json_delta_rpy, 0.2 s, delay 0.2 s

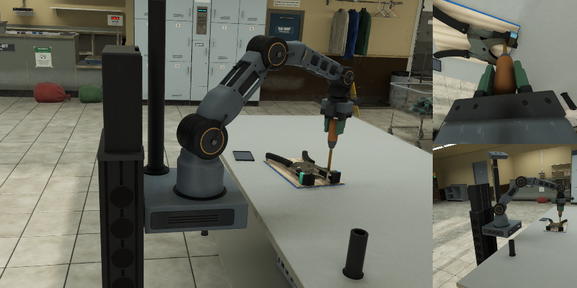R 564 194 198, 1 0 -100, 54 -84 0, 34. Base. Camera -151 -1150 567, 20 93 -29, 98 -20 5

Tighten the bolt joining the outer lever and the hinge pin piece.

{"arm": {"grip": 0.26}}
